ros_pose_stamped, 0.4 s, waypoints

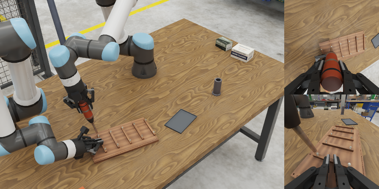R 382 -130 41, -6 90 -43, 100 7 0, 10. L 322 -132 211, 10 19 -98, 49 85 22, 38. Camera 1312 -627 1140, -60 49 -63, 65 76 -2
right_pose: {position: {x: 0.3822, y: -0.1297, z: 0.0414}, orientation: {x: -0.577, y: -0.619, z: -0.364, w: 0.390}}
right_gripper: {position: 0.0097}
left_pose: {position: {x: 0.3215, y: -0.1324, z: 0.2110}, orientation: {x: 0.256, y: 0.961, z: 0.106, w: 0.026}}
left_gripper: {position: 0.0375}

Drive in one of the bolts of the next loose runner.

right_pose: {position: {x: 0.3822, y: -0.1295, z: 0.0379}, orientation: {x: -0.575, y: -0.626, z: -0.356, w: 0.388}}
right_gripper: {position: 0.0106}
left_pose: {position: {x: 0.3213, y: -0.1296, z: 0.1950}, orientation: {x: 0.256, y: 0.961, z: 0.105, w: 0.026}}
left_gripper: {position: 0.0000}
